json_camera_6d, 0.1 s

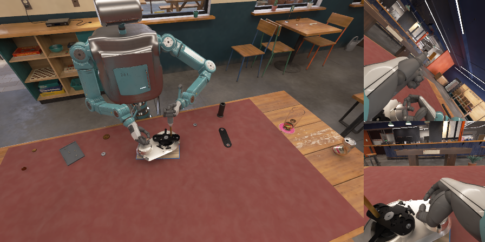R -178 108 943, 68 49 54, 7 69 -72, 4, tips 18 33 106, 18 61 108, 6 43 74. L -120 -47 860, -95 15 -26, -29 -65 70, 0, tips 65 -95 79, 22 -37 71, 5 -35 69. Base. Camera 850, 1 -70 -71
{"right": {"position": [-0.178, 0.108, 0.943], "rotation": [0.729, -0.529, -0.435, 0.072, 0.691, -0.720], "gripper": 0.004, "thumb": [0.018, 0.033, 0.106], "index": [0.018, 0.061, 0.108], "middle": [0.006, 0.043, 0.074]}, "left": {"position": [-0.120, -0.047, 0.860], "rotation": [0.062, -0.742, -0.667, -0.292, -0.652, 0.699], "gripper": 0.000, "thumb": [0.065, -0.095, 0.079], "index": [0.022, -0.037, 0.071], "middle": [0.005, -0.035, 0.069]}, "base": [0.000, 0.000, 0.000]}

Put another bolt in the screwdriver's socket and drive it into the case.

{"right": {"position": [-0.178, 0.108, 0.943], "rotation": [0.729, -0.529, -0.435, 0.072, 0.691, -0.719], "gripper": 0.004, "thumb": [0.018, 0.033, 0.106], "index": [0.018, 0.060, 0.107], "middle": [0.006, 0.043, 0.074]}, "left": {"position": [-0.119, -0.044, 0.863], "rotation": [0.069, -0.740, -0.669, -0.292, -0.656, 0.696], "gripper": 0.000, "thumb": [0.064, -0.096, 0.079], "index": [0.022, -0.038, 0.066], "middle": [0.005, -0.038, 0.062]}, "base": [0.000, 0.000, 0.000]}
